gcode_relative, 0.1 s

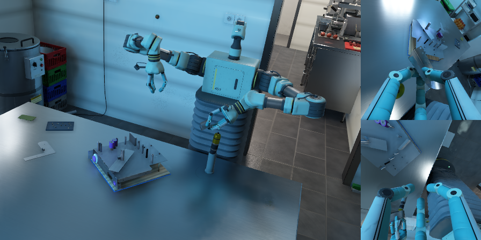R 383 -304 344, 0 14 -99, -97 24 3, 30, tips 0 -23 147, 20 11 146, -20 11 146. L 445 11 252, 40 -68 -61, -7 -69 72, 0, tips 0 8 145, 5 -4 143, -6 -4 143. Base. Camera 1908 308 1025, -85 -26 -46, -34 93 11

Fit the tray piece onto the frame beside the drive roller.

T1 G91 G1 X-5.8 Y-13.8 Z2.4 A-1.7 B0.2 C0.8 S29.9
